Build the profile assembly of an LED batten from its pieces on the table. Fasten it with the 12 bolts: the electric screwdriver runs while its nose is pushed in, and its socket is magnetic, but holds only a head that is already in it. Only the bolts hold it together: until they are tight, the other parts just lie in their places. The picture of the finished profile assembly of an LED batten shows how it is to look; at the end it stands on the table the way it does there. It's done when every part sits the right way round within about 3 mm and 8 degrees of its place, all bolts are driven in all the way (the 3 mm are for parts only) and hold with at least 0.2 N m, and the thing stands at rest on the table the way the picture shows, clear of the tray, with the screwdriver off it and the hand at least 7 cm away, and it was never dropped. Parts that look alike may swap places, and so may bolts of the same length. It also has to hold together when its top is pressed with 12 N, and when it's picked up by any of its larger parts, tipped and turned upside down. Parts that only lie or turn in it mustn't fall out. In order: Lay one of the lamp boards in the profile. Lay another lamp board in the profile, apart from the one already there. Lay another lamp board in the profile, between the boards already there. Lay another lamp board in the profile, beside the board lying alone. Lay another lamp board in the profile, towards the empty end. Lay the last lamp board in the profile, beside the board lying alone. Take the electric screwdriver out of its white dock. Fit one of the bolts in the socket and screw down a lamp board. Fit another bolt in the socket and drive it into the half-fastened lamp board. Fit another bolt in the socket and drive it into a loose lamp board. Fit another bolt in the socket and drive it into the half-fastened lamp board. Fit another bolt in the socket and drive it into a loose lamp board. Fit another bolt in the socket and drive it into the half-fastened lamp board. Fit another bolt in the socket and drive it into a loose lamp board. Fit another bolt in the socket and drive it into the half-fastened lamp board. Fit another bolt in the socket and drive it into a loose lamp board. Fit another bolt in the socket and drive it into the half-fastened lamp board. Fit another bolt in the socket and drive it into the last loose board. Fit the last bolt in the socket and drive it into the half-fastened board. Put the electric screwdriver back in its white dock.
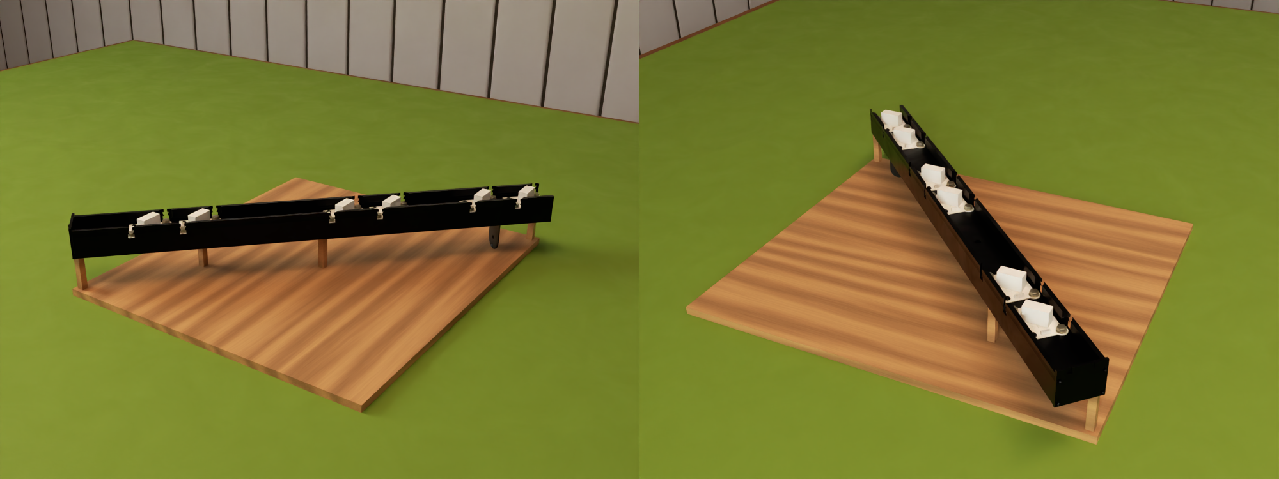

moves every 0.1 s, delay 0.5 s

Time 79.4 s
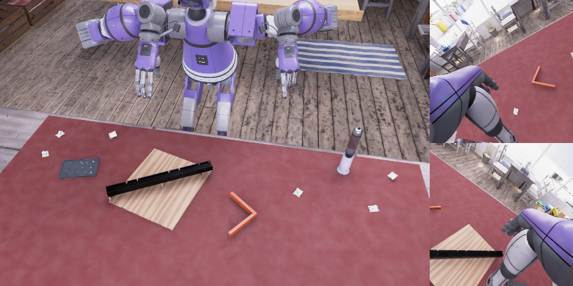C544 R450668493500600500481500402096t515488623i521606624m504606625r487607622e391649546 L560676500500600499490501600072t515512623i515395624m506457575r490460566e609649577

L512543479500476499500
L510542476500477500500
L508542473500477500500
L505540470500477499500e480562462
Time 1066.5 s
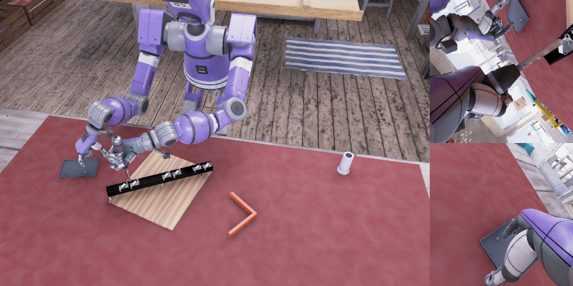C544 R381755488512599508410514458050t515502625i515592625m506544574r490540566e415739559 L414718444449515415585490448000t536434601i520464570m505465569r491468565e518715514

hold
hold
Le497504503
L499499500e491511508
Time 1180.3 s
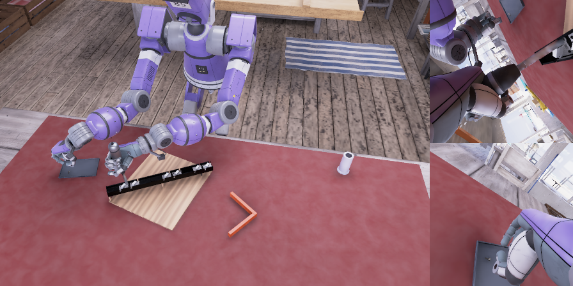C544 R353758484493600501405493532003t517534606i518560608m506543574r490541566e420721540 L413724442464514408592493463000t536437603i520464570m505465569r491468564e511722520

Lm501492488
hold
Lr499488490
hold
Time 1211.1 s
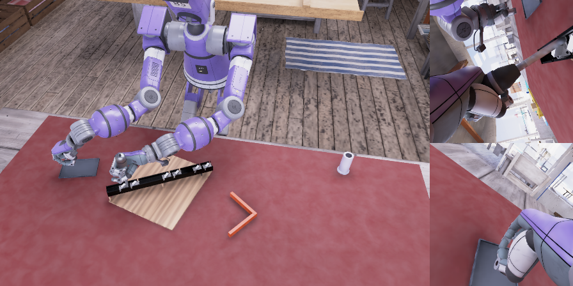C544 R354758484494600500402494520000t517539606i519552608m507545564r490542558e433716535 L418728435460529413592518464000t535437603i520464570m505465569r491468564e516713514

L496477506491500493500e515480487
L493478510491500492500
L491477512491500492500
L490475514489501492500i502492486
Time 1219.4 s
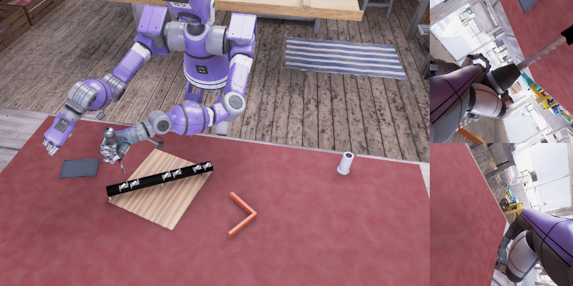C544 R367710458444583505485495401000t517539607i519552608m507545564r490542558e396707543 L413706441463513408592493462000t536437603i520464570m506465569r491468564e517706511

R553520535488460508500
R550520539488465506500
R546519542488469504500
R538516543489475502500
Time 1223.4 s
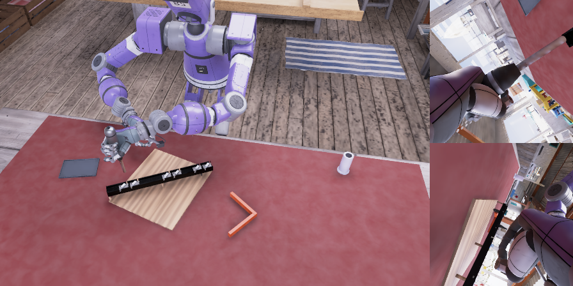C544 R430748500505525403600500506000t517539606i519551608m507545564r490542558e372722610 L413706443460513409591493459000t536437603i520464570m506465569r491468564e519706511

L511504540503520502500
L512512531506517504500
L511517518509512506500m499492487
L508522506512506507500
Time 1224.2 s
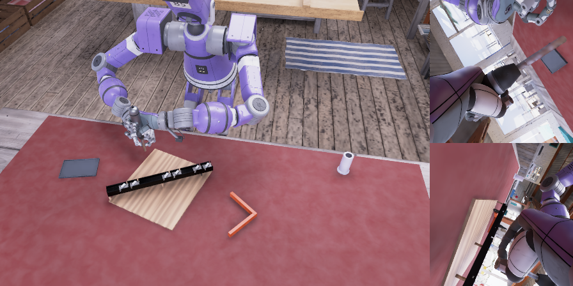C544 R430748500505525403600500506000t517540606i519551608m507545564r490542558e372722610 L421710478419513443557498418000t536437603i520464570m506465569r491468564e540713513

L501507497505500502500
hold
hold
hold
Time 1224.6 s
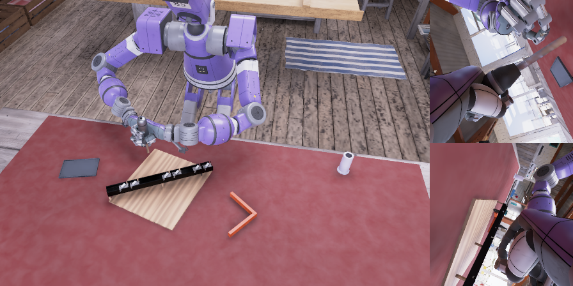C544 R430748500505525403600500505000t517540606i519551608m507545564r490542558e372722610 L424720478414513450551519416000t536437603i520464570m505465569r491468564e538726520

hold
Lm501492488
hold
hold
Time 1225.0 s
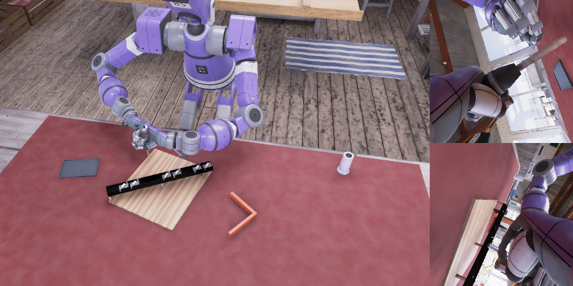C544 R430748500505525403600500505000t517540606i519551608m507545564r490542558e372722610 L424724477413513452550528418000t536437603i520464570m505465569r491468564e536729523

hold
hold
hold
hold
hold
Li501492487
hold
hold
Ri501497498 Lm500492489
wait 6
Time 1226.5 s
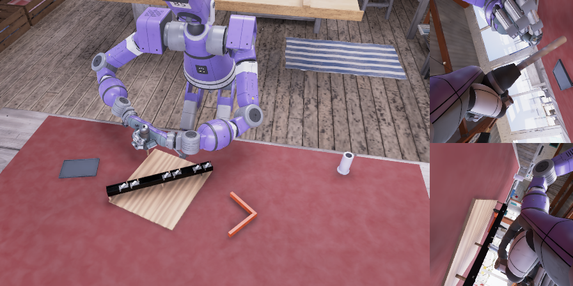C544 R430748500505525403600500506000t517540606i519551608m507545564r490542558e372722610 L424724477414513451550528418000t535437603i520464570m506465569r491468564e536729523

hold
hold
Rt501504498
hold
Li502492487
Lm499492489
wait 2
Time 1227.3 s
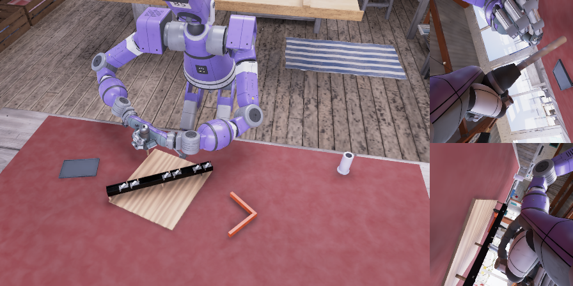C544 R430748500505525403600500505000t517540606i520551608m507545564r490542558e372722610 L424724477414513451550528418000t535437603i520464570m506465569r491468564e536729523

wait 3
Lm500492488
hold
hold
Lm501492489
L500498501500500499500
L500495503498499498500
L499491505495498496500
L496484509492497494500
L494479513489497493500i501492486e513477485
L494477514487496492500
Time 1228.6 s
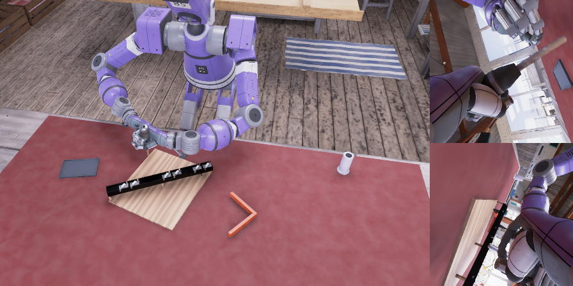C544 R430748500505525403600500505000t518540606i520551608m507545564r490542558e372722610 L424724477414513451550528418000t536437603i520464570m505465569r491468564e536729523

L493478514488496492500e513460478
L493487512496495494500
L493496510502494496500m500492488
L493499510504494497500
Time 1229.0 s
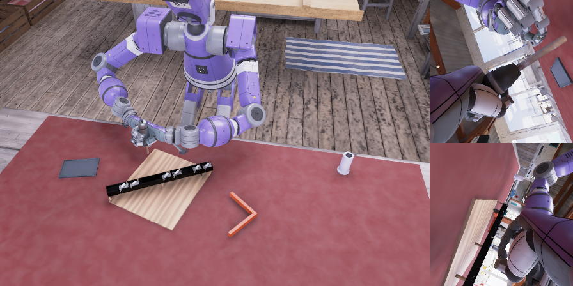C544 R430748500505525403600500506000t518540606i520551608m507545564r490542558e372722610 L424720479416513448554519418000t536437603i520464570m506465569r491468564e539726521

L494500510505496498500
L495502507506497499500
L498503503505498500500
hold
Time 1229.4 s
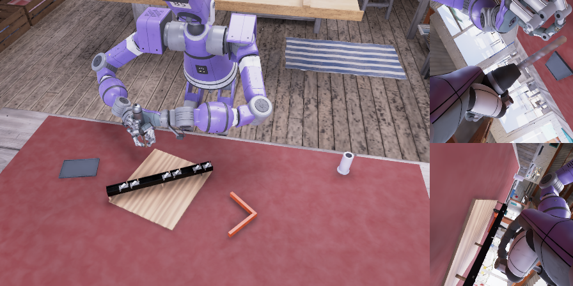C544 R430748500505525403600500505000t518540606i520551608m507545564r490542558e372722610 L421712485421513440560500420000t536437603i520464570m506465569r491468564e543711512

Rt502504498 Lr498488491
L500499500m499492489
hold
Rt501504498 Lr499488491
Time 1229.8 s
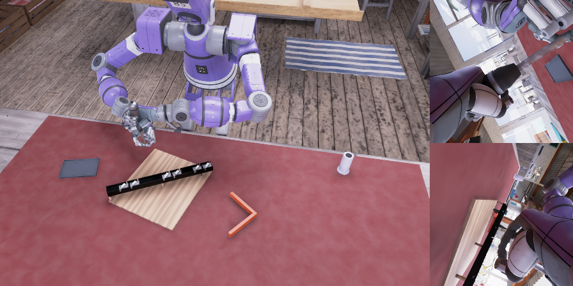C544 R430748500505525403600500505000t518540606i520551608m507545564r490542558e372722610 L418713488426518436566504425000t536437603i520464570m506465569r491468564e542707510

hold
L500499500
Lm500492488
hold
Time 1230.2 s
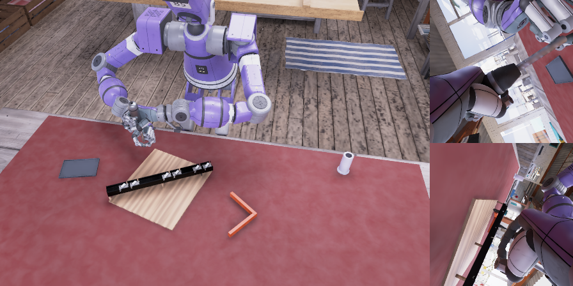C544 R430748500505525403600500506000t518540606i520551608m507545564r490542558e372722610 L418713489426519436566505425000t536437603i520464570m505465569r490468564e542708511

hold
hold
hold
Lm501492488
Lr500488490
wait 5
Lm500492488
hold
hold
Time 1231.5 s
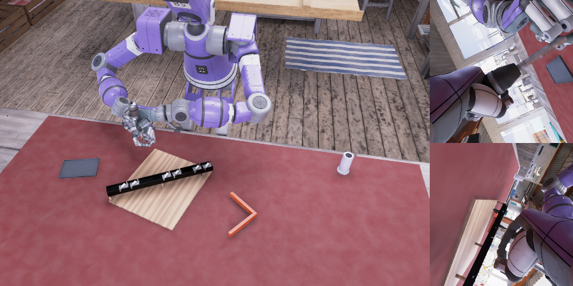C544 R430748500505525403600500506000t518540606i520551608m507545564r490542558e372722610 L418713488426519436566505425000t535437603i520464570m506465569r491468563e542708511

L502499499500498500500r499488491
L505499498499495501500
L507499497499493501500
L508499495499492501500
L507500496499493502500r498489490
L506500496499494502500m499492488
L503501498
L499502500
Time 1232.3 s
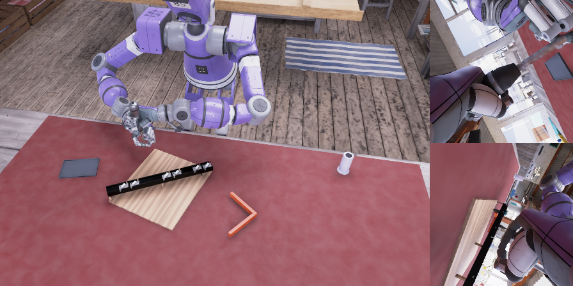C544 R430748500505525403600500506000t518540606i520551608m507545564r490542558e372722610 L419713488429517432570505428000t535437603i520464570m506465569r491468564e542712513

L498503500500499499500
L498502500
hold
L499500501m500492489r499488491
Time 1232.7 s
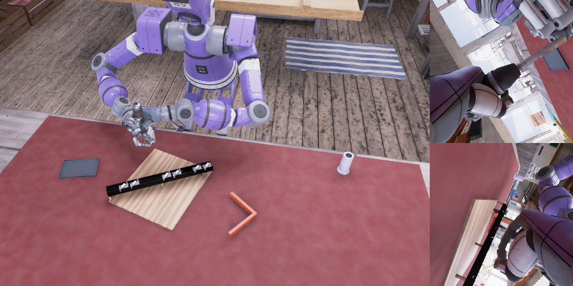C544 R430748500505525403600500506000t518540606i520551608m507545564r490542558e372722610 L422713485435514425576506435000t535437603i520464570m505465569r490468563e542722518

hold
Rt500504497 L499501500
L499501500
L498500501
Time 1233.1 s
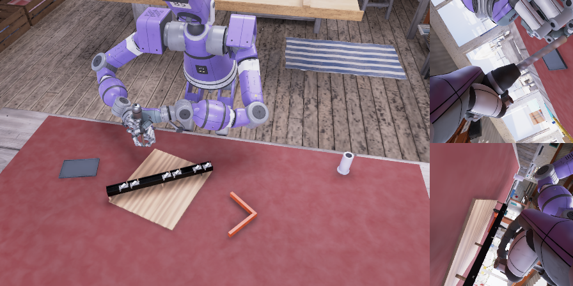C544 R430748500505525403600500505000t519540606i520551608m507545564r490542558e372722610 L422714485436513424577505436000t535437603i520464570m505465569r490468563e541724519

Rt500504498 L499500500i502492487m501492489
Ri500497499 L500500499
L501500499r500488491
L502500500
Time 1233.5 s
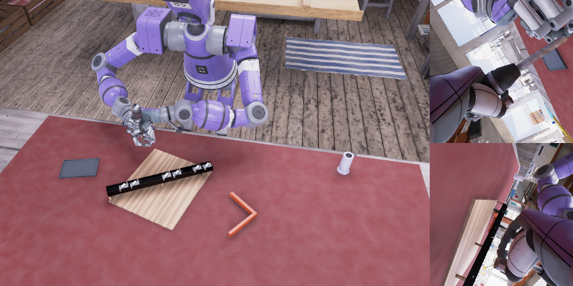C544 R430748500505525403600500505000t518540606i520551608m507545564r490542558e372722610 L421715485436514424577505436000t535437603i520464570m505465569r491468563e541724520

L502500502
L501500503
L499500503
L498500502m500492488
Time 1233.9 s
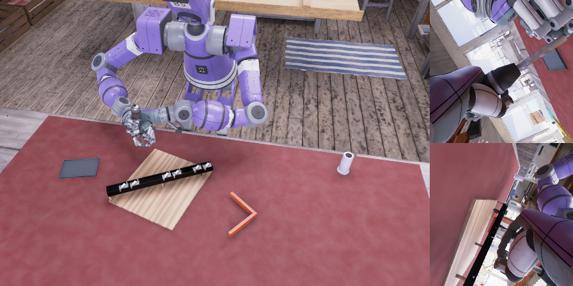C544 R430749500505525403600500506000t518539606i520551608m507545564r490542558e372722610 L421715485436514425577505436000t536437603i520464570m506465569r491468564e540724519

L498500500i501492486r499489490
R500499500 L498500499
L500500500
hold
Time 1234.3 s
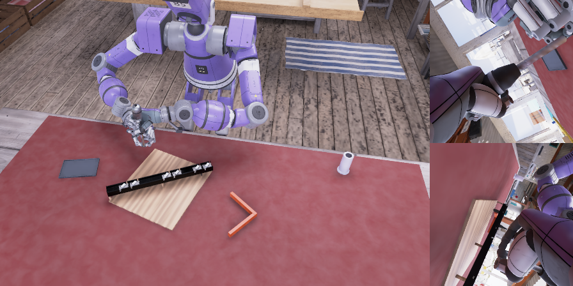C544 R430749500505525403600500506000t518539606i519551608m507545564r490542558e372722610 L421715486436513424577505436000t536437603i520464570m506465569r491468564e541725520

L501499500r498488491
Lm499492489
Rt500505497 L500497500
L500495499
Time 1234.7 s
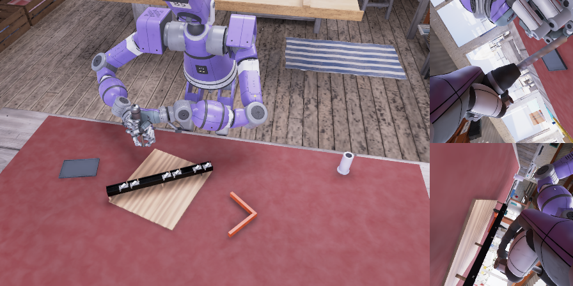C544 R430748500505525403600500505000t518539607i519551608m507545564r490542558e372722610 L420715486436514425576505436000t536437603i520464570m506465569r491468563e540724519

L501493499
L501492499
Rt501505497 L501492499
R500501500t500504498i500497498 L500493500m500492488r499489490
L500495500
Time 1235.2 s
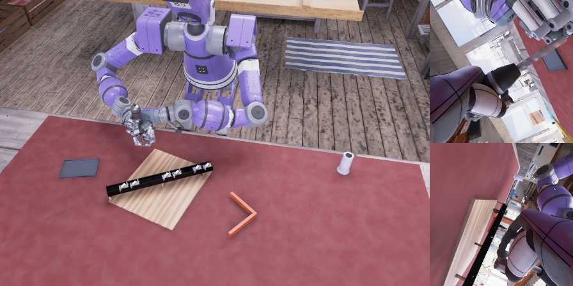C544 R430748500505525403600500505000t518539607i519551608m507545564r490542558e372721610 L421715486436514425577505436000t536437603i520464570m505465569r490468563e540724519

hold
Rt501504498
hold
Lm501492489
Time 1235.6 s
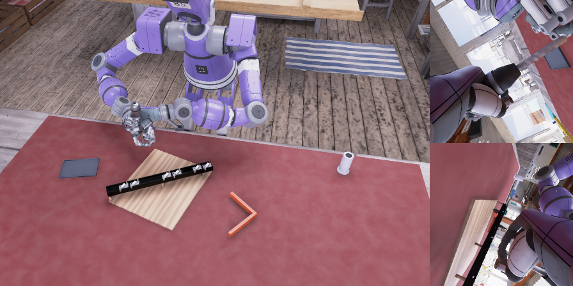C544 R430748500505525403600500506000t518540606i519550607m507545564r490542558e372721610 L421712485436513424577505436000t536437603i520464570m505465569r490468564e540723519

Lr500488491
hold
hold
hold
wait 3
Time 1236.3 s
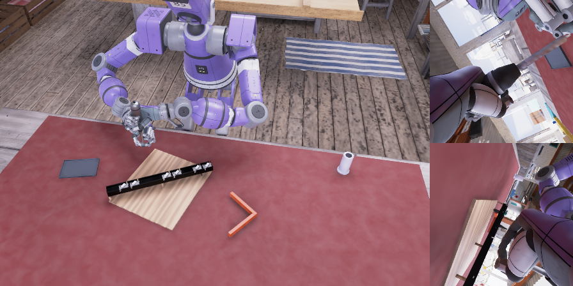C544 R430749500505525403600500505000t517540606i519550607m507545564r490542558e372722610 L421711485436513424577505436000t536437603i520464570m506465569r491468563e540723518

Lm500492489
Lr499489490
hold
hold
Lr498488491
Lm499492489
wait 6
Lm500492488r499489490
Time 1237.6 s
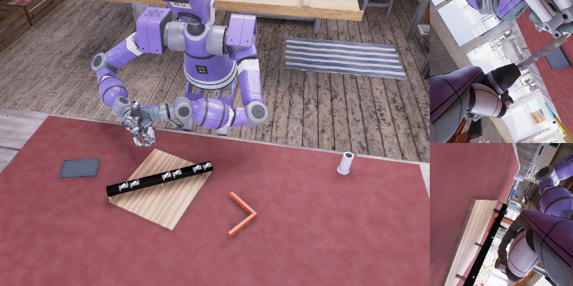C544 R430749500505525403600500505000t517540606i519550607m507545564r490542558e372722610 L421711485436513424577505436000t536437603i520464570m505465569r490468563e540723518

hold
hold
hold
Lm501492489
Lr500488491
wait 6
Lm500492488r499489490
hold
hold
Lm499492489r498488491
hold
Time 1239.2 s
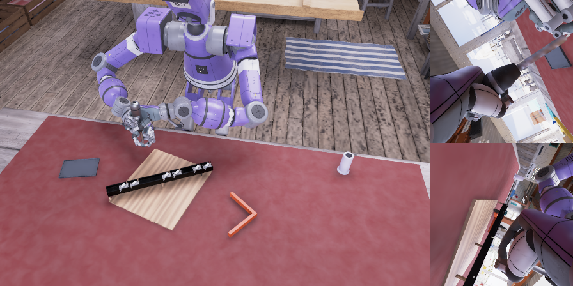C544 R430749500505525403600500505000t517540606i519550607m507545564r490542558e372722610 L421711485436513424577505436000t536437603i520464570m506465569r491468563e540723518

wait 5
Lm500492489
Lr499489490
hold
hold
Lm501492489
hold
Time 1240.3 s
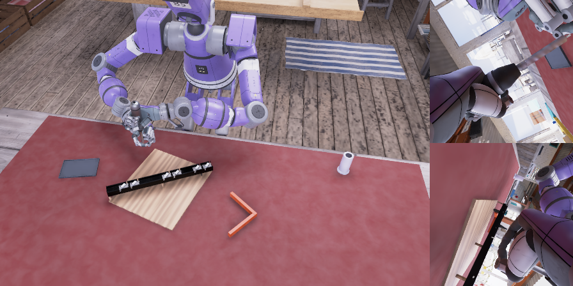C544 R430749500505525403600500505000t517540606i519550607m507545564r490542558e372722610 L421711485436513424577505436000t536437603i520464570m505465569r490468563e540723518

Lr500488491
L500500499
R498499503t500502499i500500499m499500502r500500502 L498500493500499499500
R496499507t500497500i499506500m500498504r500499505 L495500485500496499500
R494500512t500494500i499510500m500499508r500499506 L490499473499493499500
R492500514r500499506 L486499462498490498500
R493500512t500496500m499500505r500499504 L484500455497489497500m500492488
